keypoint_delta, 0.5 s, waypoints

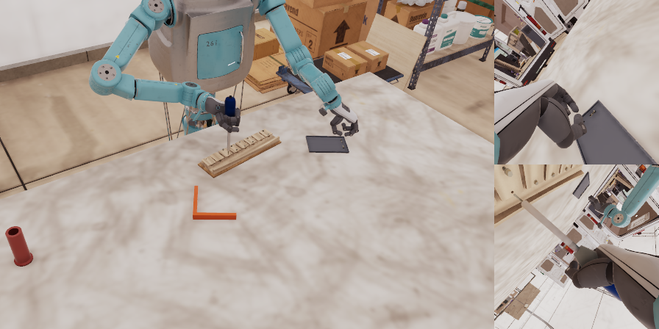R 9 881 1240, 27 3 -96, 96 -2 27, 0, tips 37 64 103, 20 35 71, 5 34 71. L 412 1017 1413, -1 100 0, -100 -1 1, 0, tips 18 -36 106, 18 -58 108, 6 -44 74. Base. Camera 1060, 4 64 77, 100 -6 0

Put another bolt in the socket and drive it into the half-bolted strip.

R500503500500501500500501500t498502499i503511484m501510487 L500500500495500501504500501t500500500i500500500m500500500
